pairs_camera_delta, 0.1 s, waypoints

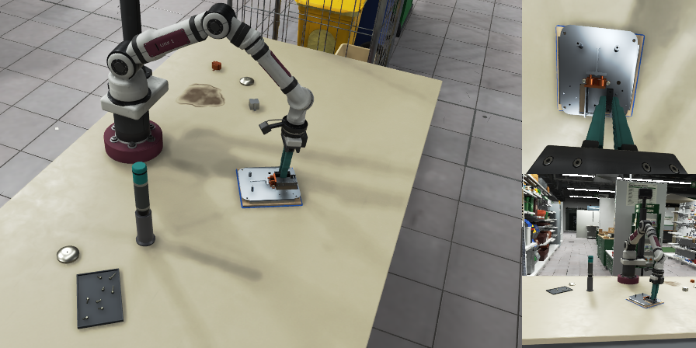R 63 -8 1618, -16 77 62, -13 -64 75, 11. Camera 1820, 7 -76 -64

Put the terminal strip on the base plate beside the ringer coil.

position x=+0 y=-1 z=-1 grip=+7
